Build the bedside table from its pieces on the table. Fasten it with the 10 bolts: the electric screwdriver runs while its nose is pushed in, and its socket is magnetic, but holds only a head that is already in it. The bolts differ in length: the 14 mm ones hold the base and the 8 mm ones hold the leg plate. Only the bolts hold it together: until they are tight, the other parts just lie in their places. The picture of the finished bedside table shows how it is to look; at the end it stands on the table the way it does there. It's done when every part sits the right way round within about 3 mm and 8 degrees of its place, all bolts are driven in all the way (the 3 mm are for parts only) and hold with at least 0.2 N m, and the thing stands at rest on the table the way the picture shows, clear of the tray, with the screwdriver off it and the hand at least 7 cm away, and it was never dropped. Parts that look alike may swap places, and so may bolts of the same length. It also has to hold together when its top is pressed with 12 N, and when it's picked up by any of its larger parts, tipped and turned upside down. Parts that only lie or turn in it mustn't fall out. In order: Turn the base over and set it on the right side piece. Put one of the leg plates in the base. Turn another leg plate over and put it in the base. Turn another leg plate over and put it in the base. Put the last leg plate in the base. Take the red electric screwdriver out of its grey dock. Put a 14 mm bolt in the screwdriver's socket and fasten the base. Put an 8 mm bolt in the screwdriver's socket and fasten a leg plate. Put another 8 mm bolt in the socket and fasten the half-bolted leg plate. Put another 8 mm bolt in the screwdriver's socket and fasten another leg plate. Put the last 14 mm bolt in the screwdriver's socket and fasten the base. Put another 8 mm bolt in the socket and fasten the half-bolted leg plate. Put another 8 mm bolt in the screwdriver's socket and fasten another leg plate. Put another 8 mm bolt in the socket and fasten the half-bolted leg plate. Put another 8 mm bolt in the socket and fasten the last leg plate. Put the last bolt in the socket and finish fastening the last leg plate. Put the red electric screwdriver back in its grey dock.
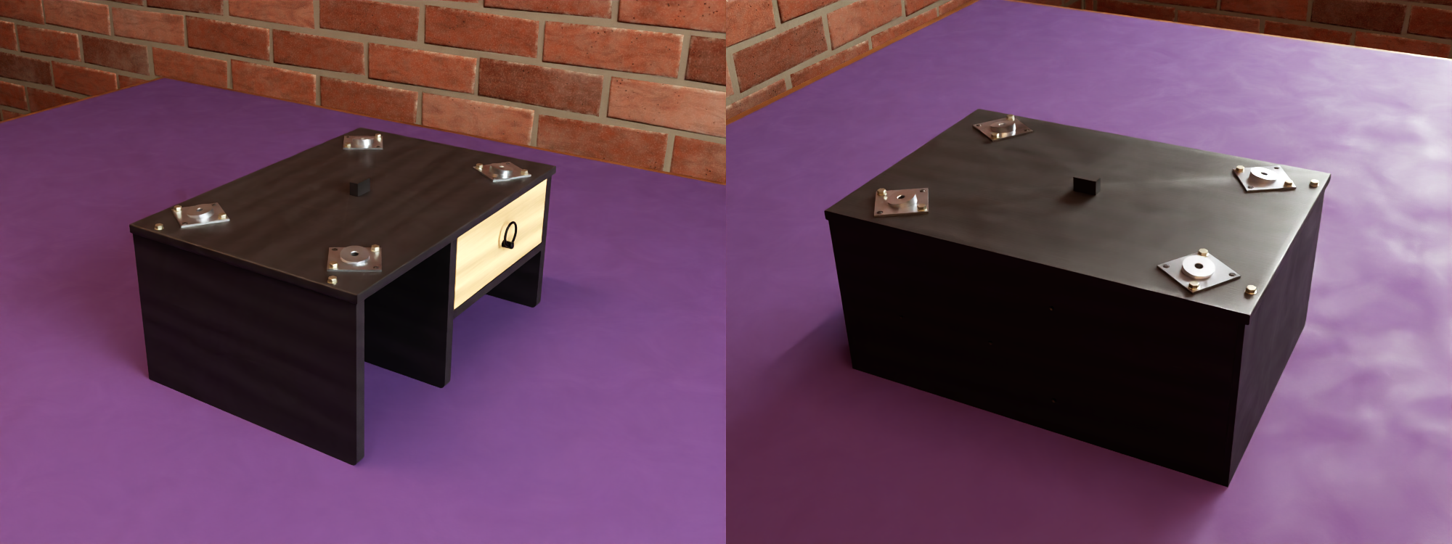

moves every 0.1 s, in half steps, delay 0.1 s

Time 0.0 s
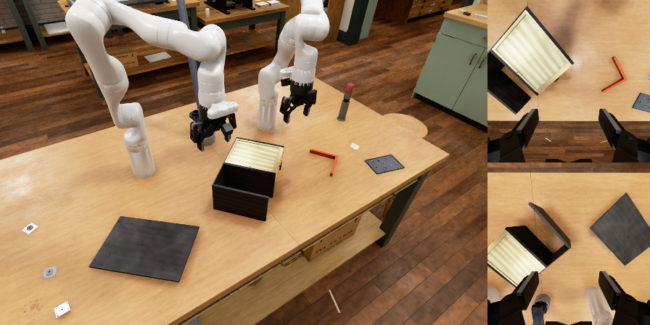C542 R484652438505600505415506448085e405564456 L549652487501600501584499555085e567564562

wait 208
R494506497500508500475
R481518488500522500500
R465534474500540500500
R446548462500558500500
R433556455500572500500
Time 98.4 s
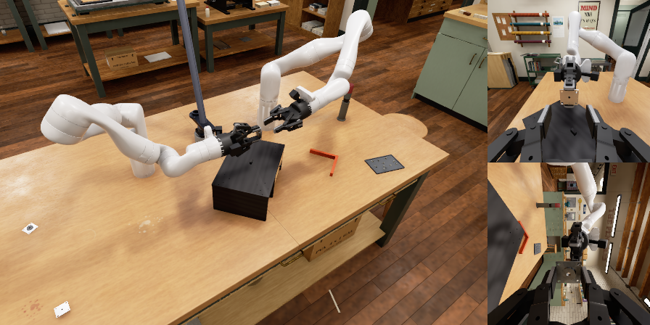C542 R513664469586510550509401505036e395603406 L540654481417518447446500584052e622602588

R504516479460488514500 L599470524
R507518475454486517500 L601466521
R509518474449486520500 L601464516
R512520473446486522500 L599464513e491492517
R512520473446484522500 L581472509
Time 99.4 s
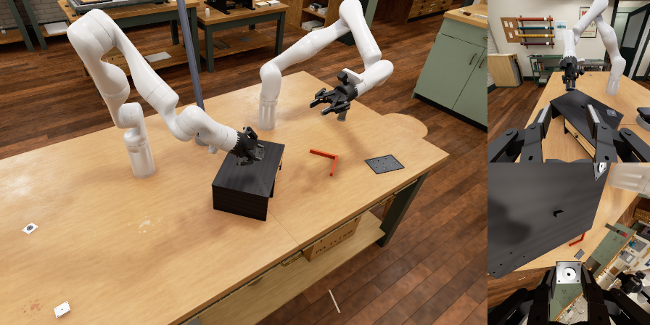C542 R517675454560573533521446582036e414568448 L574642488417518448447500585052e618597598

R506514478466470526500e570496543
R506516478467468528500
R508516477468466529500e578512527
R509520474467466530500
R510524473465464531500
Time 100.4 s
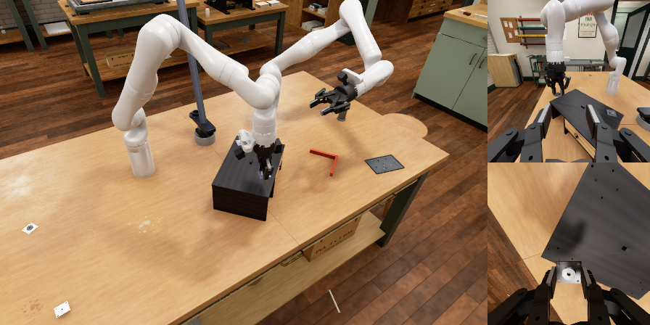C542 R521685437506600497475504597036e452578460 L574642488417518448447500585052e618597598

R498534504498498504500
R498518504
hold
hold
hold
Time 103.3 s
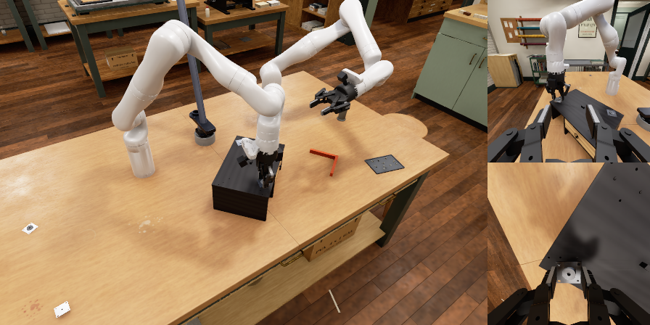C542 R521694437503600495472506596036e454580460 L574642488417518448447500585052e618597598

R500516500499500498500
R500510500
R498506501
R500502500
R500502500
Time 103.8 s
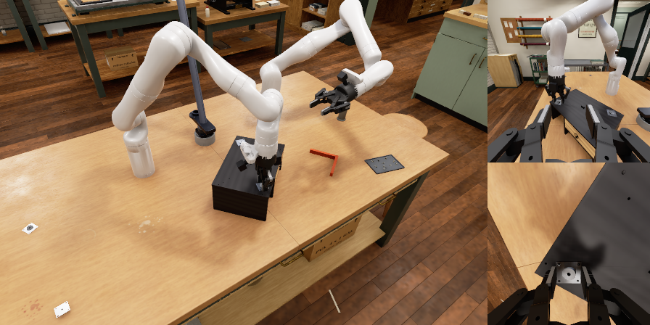C542 R521696437504600494473507596036e454580459 L574642488417518448447500585052e618597598

hold
hold
hold
hold
hold
R500500500
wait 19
R500500500500500500515
R500500500500500500512
hold
hold
hold
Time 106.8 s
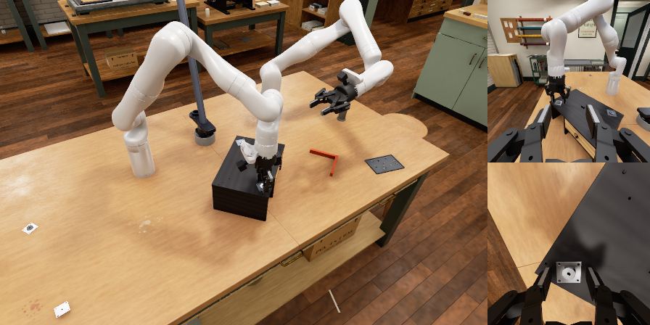C542 R521696437504600494472507596048e455580459 L574642488417518448447500585052e618597598

hold
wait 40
R500486500
R497466499500500500505
R489444493500502500500
R473436485500506500500
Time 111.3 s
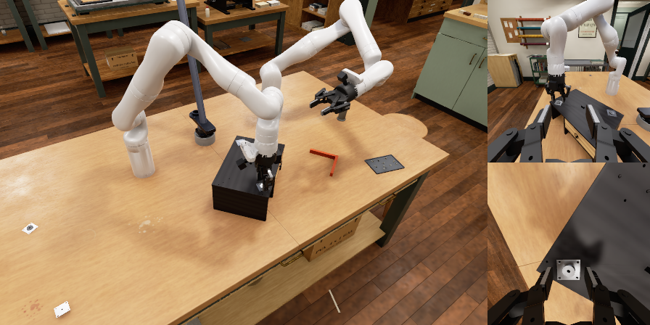C542 R520691437504600494473507596049e452578460 L574642488417518448447500585052e618597598

R451450470500512500497
R430478457500516500500
R417508446501520502500
R415514447503520501500
R412516446500520500500
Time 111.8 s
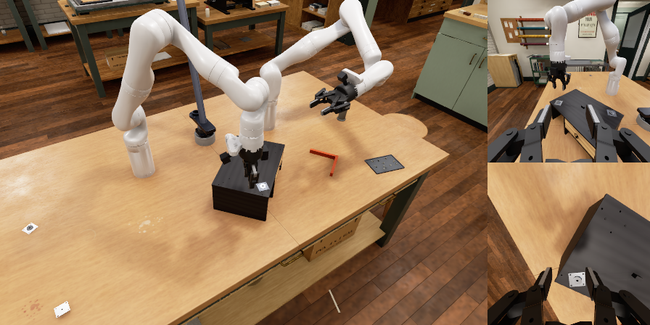C542 R502684426503600494487506599051e439571459 L574642488417518448447500585052e618597598

R410518443500520500500 L500500500
R412516446500520500500
R409516446500520500500
R411512445500520500500
R411514445501520502500
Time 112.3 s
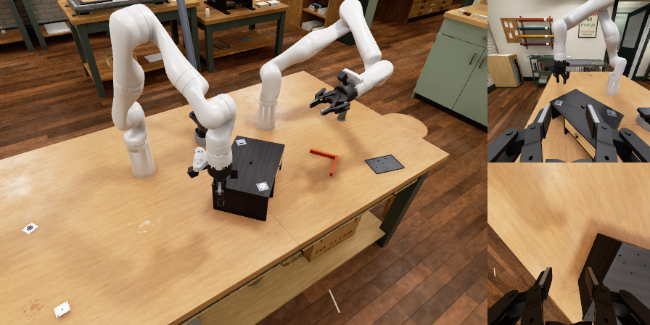C542 R480688413502600493504507600051e428568456 L574642488417518448447500585052e618597598

R414514445500520500500
R417514446500520500500
R417516446500520500500
R415516447500520500500
R412516446500522500500
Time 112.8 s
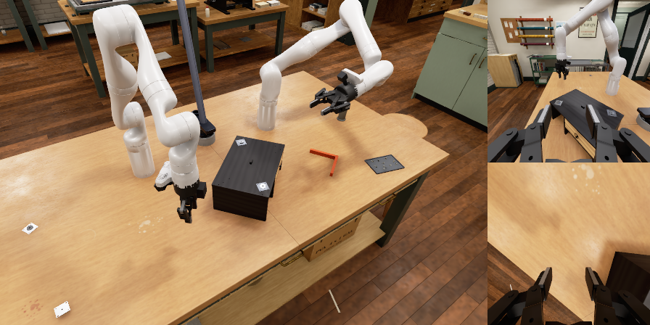C542 R455693397501600494524506597051e420568451 L574642488417518448447500585052e618597598

R411516449500520500500
R410518447500520500500
R413518448500520500500
R414516445498520501500
R413516444498520501500
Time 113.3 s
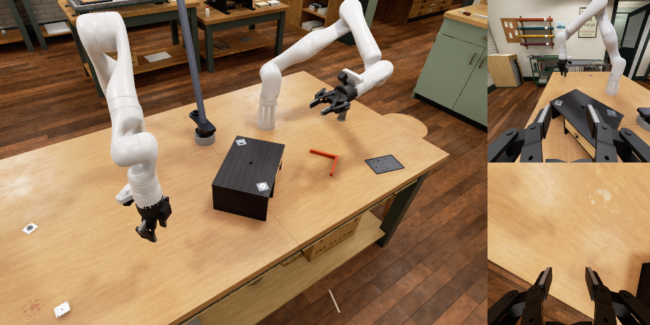C542 R431697383499600493542506590051e413570444 L574642488417518448447500585052e618597598

R413514444500520500500
R412516446500520500500
R414514445500520500500
R408516444500520500500
R408518444500520500500
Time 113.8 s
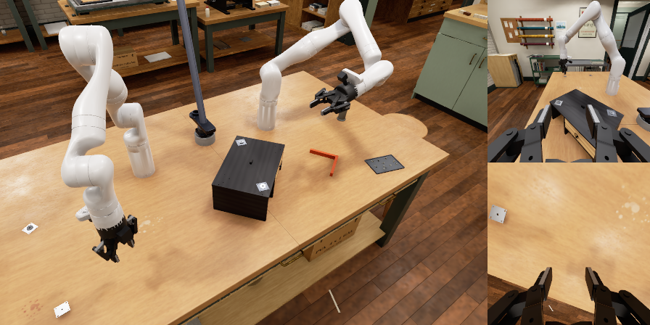C542 R410701370498600494557506582051e404576433 L574642488417518448447500585052e618597598

R414518445500520500500
R414516445500520500500
R409514446498520501500
R415516447500520500500
R417518443500520500500
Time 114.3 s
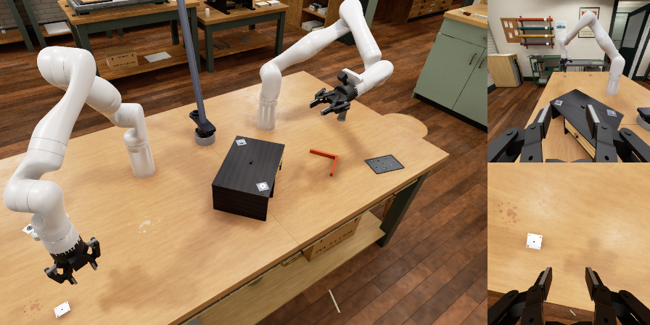C542 R387705355497600494571506570051e395586421 L574642488417518448447500585052e618597598

R426530450500518500500
R440548463498514501500
R465556479498508501500
R482548489
R496528493
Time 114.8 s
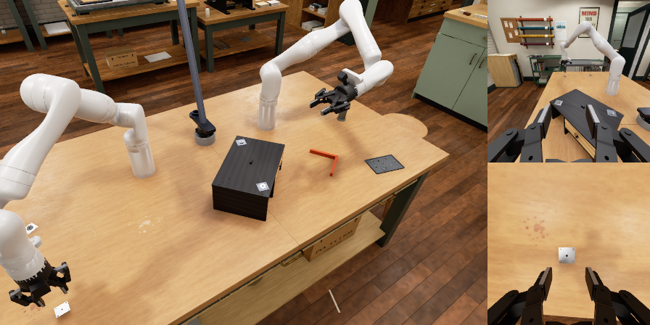C542 R371717346496600495579506560051e388597411 L574642488417518448447500585052e618597598

R502512499
R500502500
R501500502500500500500
hold
hold
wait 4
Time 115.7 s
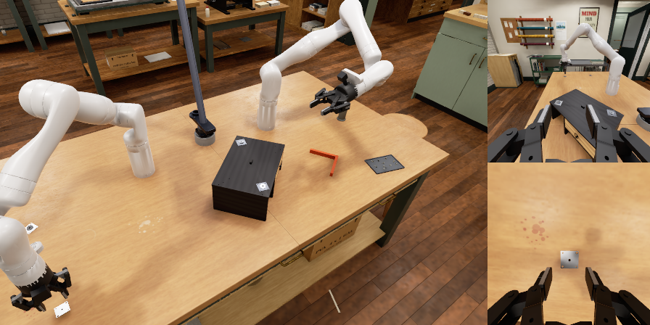C542 R371718346496600495579506560051e388598411 L574642488417518448447500585052e618597598

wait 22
R502510499
R502524499500502500500
R503542501
R503550501
R503542501
R502526499
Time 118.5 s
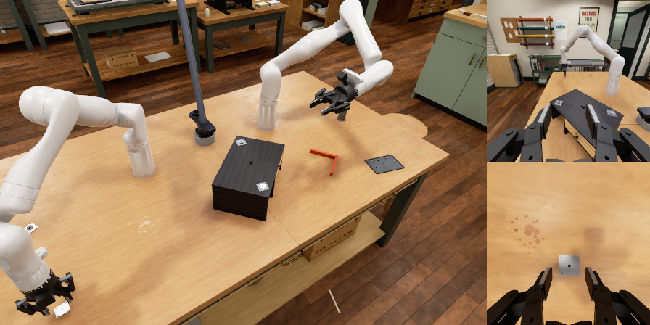C542 R372727346496600495580506560051e388602407 L574642488417518448447500585052e618597598

R501512497
R500508500
R500506500
R500504500500500500460
R500502500500500500460
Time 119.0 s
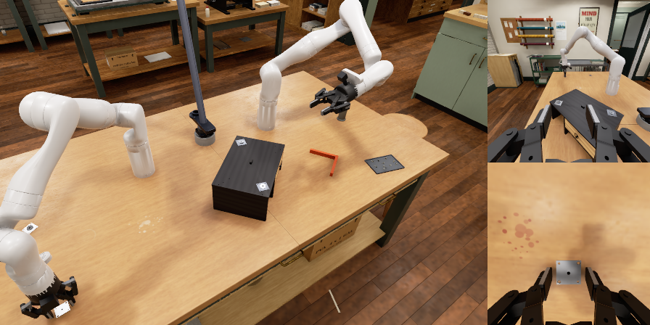C542 R372731345496600495580506560051e387604407 L574642488417518448447500585052e618597598

R500502500500500500460
R501502502500500500462
hold
hold
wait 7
Re481500504
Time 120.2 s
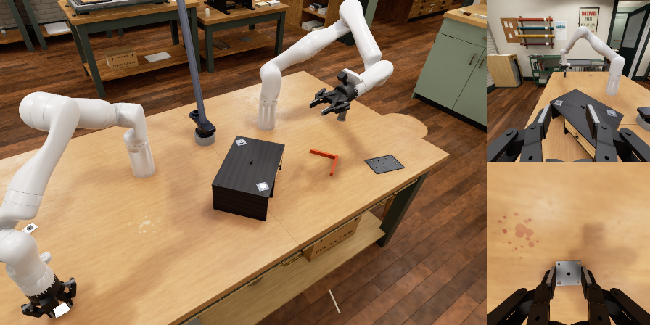C542 R372731345496600495580506560036e387604407 L574642488417518448447500585052e618597598

hold
hold
hold
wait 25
R500500500 L500500500500500500496
R500484500 L485506494498500501500
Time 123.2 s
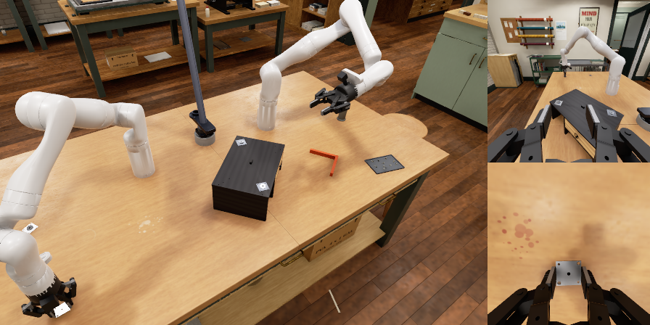C542 R372731345496600495580506560036e385603407 L574642488417518448447500585052e618597598

R501464502 L465512490498500504500
R508434502501500497500 L439520486497500506500
R518418511504500495500 L425526481495498507500
R535422526508500491500 L410530480494500510500
R556434542513500486500 L406532480494500510500
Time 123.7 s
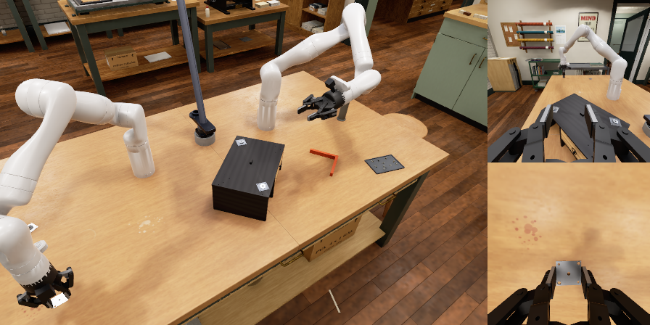C542 R377713350501600499580500560036e386595413 L556649483415510448448500585048e623604594

R569452557517500481500 L404532481494498510500
R577460567518498478500 L404532481494498510500
R580466572519498478500 L408528479495498507500e540578445
R583468573519498478500 L413522476497498506500
R582470571521500477500 L421516474498498504500
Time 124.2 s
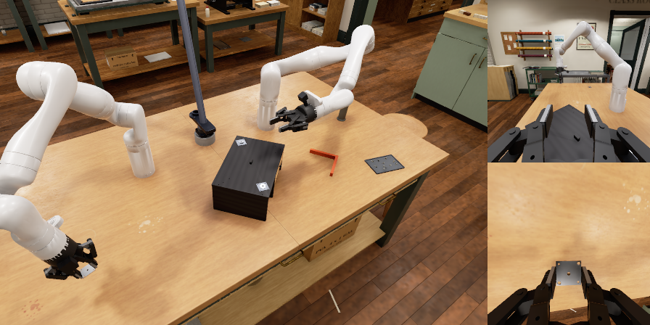C542 R398703368519597515577476559036e386588419 L531657477415501447447500585048e634624580

R581470569519500478500 L431514472499498503500
R577470571519500478500 L446508473
R577468571519498478500 L458502475
R574470571521498477500 L477498483
R577472567519500478500
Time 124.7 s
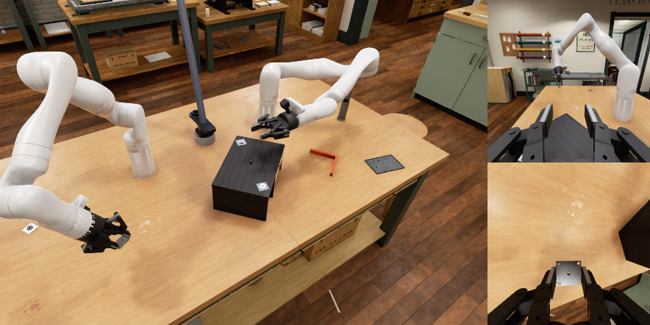C542 R419696387537587532569451553036e386585423 L520658471415500447447499585048e637639567

R577472567519500478500
R580470568519498478500 L502500499
R579468566519498478500
R578468564519500478500
R576470565519500478500
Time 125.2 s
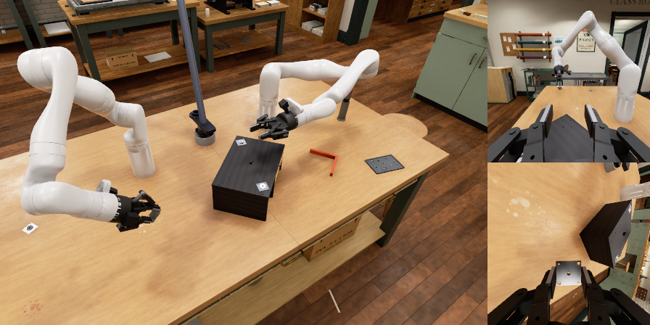C542 R438688404551573545559432545036e386583425 L520658471416500446446499584048e637639567

R576468565519500478500
R577466567517500477500
R579464566517500477500
R579466566519500478500
R581468567519500478500
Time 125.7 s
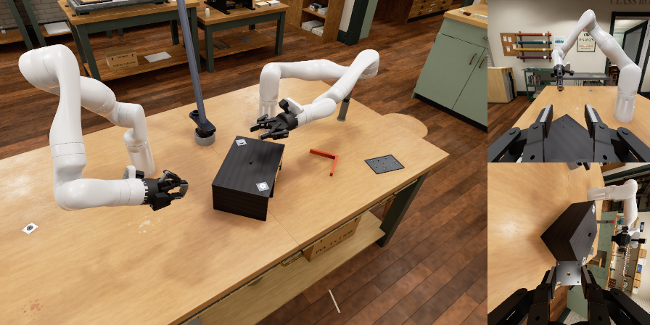C542 R459679422563553556543416532036e387583424 L520658471416500446446499584048e637639567

R581468569519500478500
R578468569518500478500
R577468567518500478500
R577466567518500476500
R578466569518502476500e524522477
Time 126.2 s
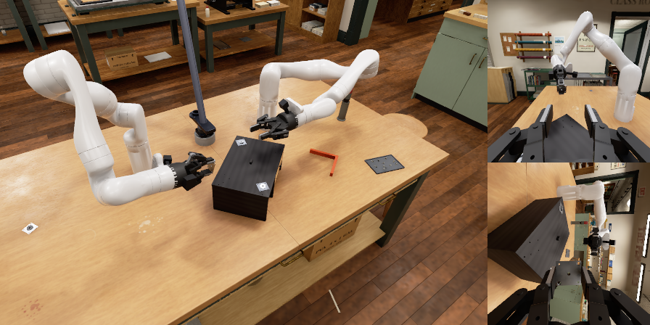C542 R480670441571529564524404517036e391587420 L520658471416500446446499584048e637639567

R577468567518502478500
R577472567515500482500
R571480561513500483500
R564488556509502488500
R556494551508502493500
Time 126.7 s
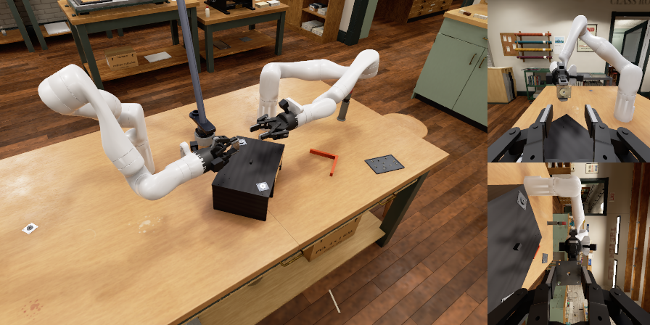C542 R499664458574509566509400504036e400594413 L520658471416500446446499584048e637639567

R546498545
R536502535
R520504519
R507502508
hold
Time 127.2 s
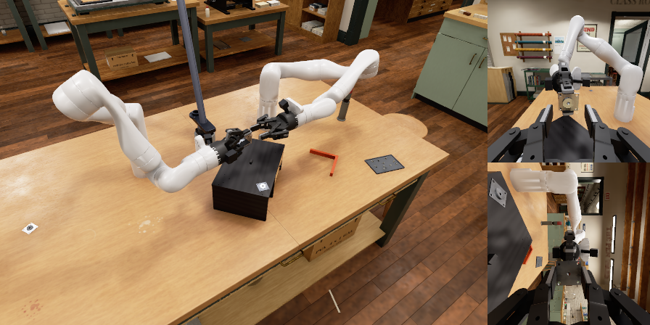C542 R507663465575507566508400502036e406595413 L520658471416500446446499584048e637639567

hold
hold
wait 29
L499500498498500501500
L489502493496500505500
L478504485492502507500
